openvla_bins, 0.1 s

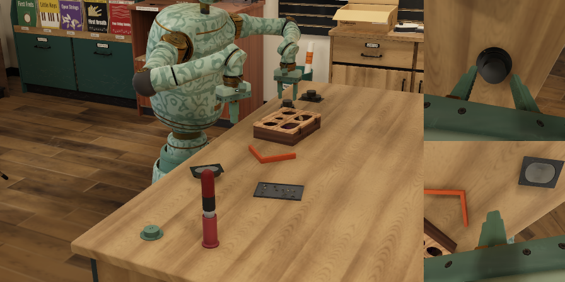R 74 -73 1974, 4 93 37, -86 22 -47, 0. L 327 -192 2563, 3 93 37, -88 -15 46, 56. Base. Camera 855, -3 -93 -38

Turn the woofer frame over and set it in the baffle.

128 128 128 128 128 128 0 128 130 129 128 128 128 130 128 128 128
